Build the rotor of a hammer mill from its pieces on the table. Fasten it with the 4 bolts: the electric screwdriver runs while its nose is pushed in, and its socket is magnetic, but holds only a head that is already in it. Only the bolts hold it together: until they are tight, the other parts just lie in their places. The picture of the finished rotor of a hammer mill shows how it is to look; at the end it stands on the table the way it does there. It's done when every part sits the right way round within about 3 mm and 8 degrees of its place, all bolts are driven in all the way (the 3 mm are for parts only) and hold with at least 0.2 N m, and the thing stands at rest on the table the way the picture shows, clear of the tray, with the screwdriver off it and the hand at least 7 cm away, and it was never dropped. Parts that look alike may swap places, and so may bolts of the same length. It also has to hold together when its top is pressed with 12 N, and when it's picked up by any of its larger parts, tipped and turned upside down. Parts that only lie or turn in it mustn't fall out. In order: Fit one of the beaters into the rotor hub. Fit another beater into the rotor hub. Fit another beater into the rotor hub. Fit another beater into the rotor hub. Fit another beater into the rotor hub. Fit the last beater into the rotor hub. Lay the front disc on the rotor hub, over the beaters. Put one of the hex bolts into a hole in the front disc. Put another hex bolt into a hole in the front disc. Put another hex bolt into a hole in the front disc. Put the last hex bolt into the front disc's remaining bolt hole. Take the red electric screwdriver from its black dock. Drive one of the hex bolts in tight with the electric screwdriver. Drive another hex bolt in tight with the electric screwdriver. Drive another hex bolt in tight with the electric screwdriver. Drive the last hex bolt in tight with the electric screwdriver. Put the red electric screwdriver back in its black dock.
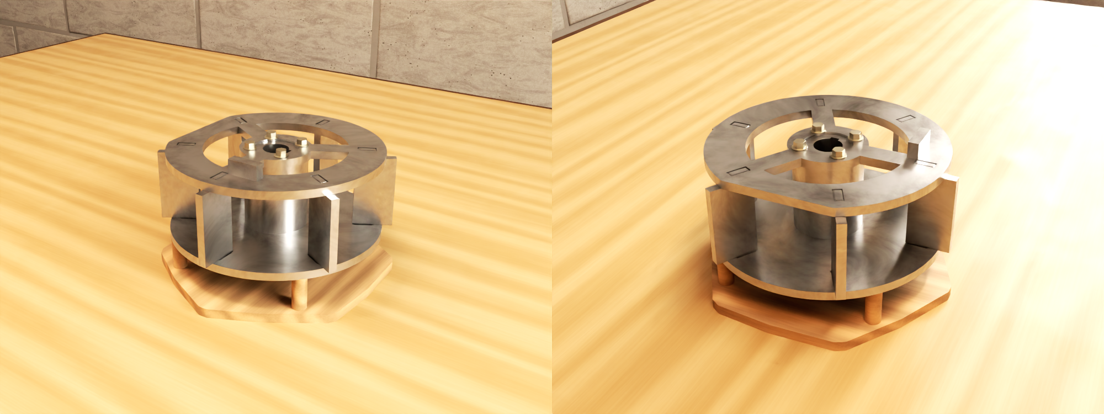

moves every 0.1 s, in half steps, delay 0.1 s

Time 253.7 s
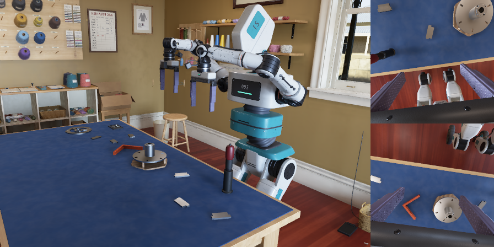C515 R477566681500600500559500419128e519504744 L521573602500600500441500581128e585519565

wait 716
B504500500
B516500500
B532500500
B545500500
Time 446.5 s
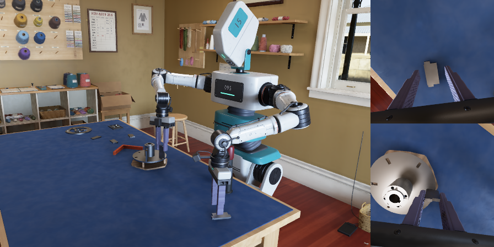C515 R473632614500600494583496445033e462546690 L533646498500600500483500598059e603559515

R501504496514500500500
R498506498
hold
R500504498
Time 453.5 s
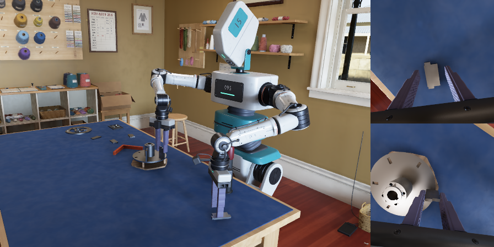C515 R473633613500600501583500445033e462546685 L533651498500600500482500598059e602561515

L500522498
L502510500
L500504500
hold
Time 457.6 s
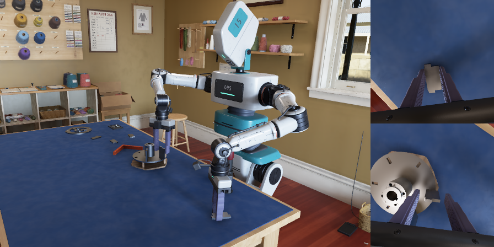C515 R473634613500600501583500445059e462546685 L533654498500600500482500598033e602563516

R500488500 L500486500
R500474500 L497472504502496500500
R500458500 L498456510504490501500
R503446496498502500500 L496450522510480502500
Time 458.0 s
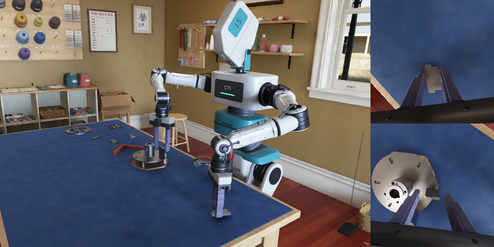C515 R473628613500600500583500445059e462544686 L533648499500600502478498598033e603560515

R505442493498508500500e508468503 L492452535515466505500
R511448482494518497500 L486460548522452504500
R521460469491532494500 L484464558528440501500e508492499
R531474459487546492500 L481468564533436497500
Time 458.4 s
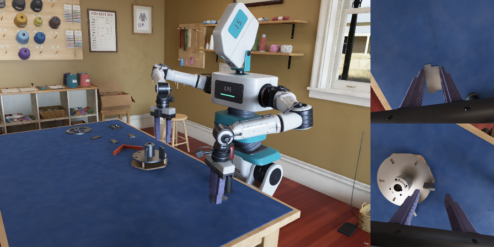C515 R475617609502600496575496433059e463538686 L530638509494599516446483582033e606559515

R539488450484556487500 L481472566533436496500
R542494444481562483500 L481474566534438492500
R544490443481564481500 L481470566536438490500
R544490445483564479500 L483468566537440486500
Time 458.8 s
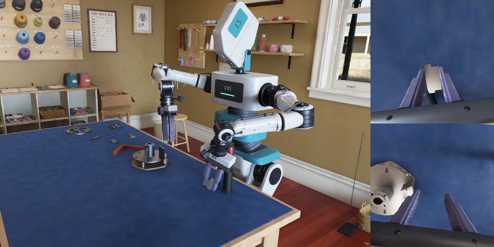C515 R485614597508598480536479409059e463538684 L525632524486592536414471541033e607560515

R544490443484562477500 L485468562540442482500e508498499
R542488442484560473500e502500488 L483468562540442480500
R540488442485560469500 L481466562541444476500
R542488442485560467500 L484468558539450476500
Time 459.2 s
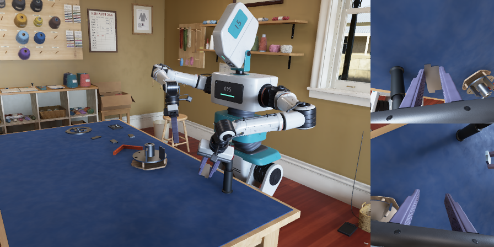C515 R494612585514592464486466407059e464539680 L522625537479581555402481492033e608559515

R542492442488560465500 L487474553534458477500
R542490442488558463500 L489478541527470482500
R544492443489556460500 L493484527518480489500
R542492442491554458500e502508474 L498492514511490494500
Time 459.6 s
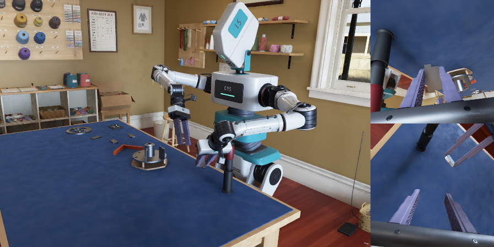C515 R504610572520584449438471427059e464541676 L519620547475572565406499465033e609560515

R543490440491552456500 L499498504
R540490446493548458500
R534490455494540462500
R524492468495530471500
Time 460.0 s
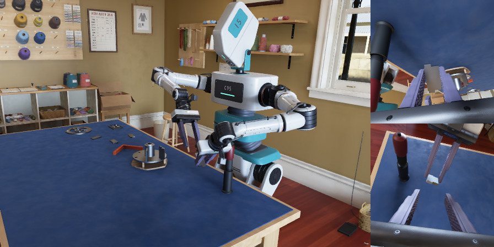C515 R513608560525574437411492455059e465543669 L519620547475571566407500464033e609560515

R514496480495518479500
R508498489498508489500
R503500496499504496500e502496498
hold
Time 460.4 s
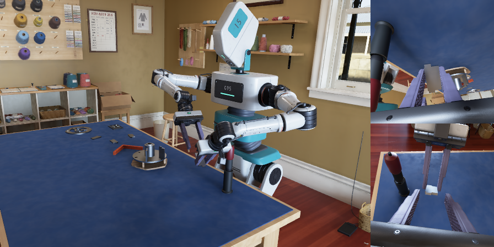C515 R515607557526570434407501464059e465544668 L519620547475571566407500464033e609560515

hold
hold
hold
R500500500
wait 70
R501504496
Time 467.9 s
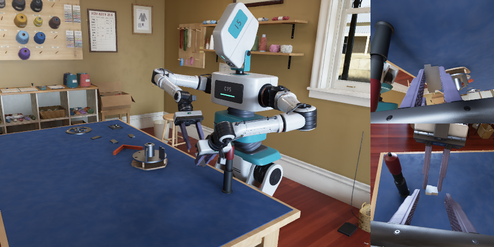C515 R515607557526570434407501464059e465544668 L519620547475571566407500464033e609561515

R504510490
R509520483
R510526479
R510528477
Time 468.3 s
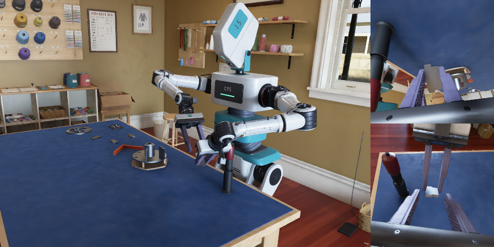C515 R516611554526570434407501464059e466546664 L519620547475571566407500464033e609560515

R510526479
R507518483
R504510490
R501504496
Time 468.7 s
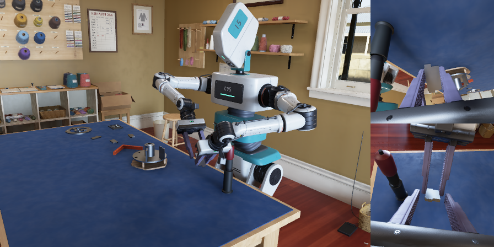C515 R518615550526570434407501464059e468549660 L519620547475571566407500464033e609560515

hold
hold
R500500500502502500460
R500500500502502500460
R500498500500500500460
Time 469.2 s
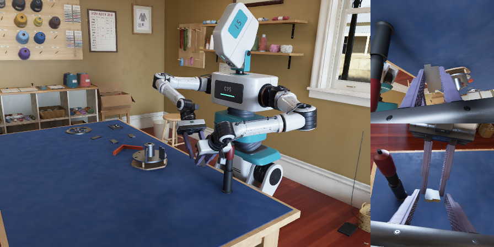C515 R518616550526571434406501465059e468549659 L519620547475571566407500464033e609561515

hold
hold
R500500500500500500460
R500500500500500500490
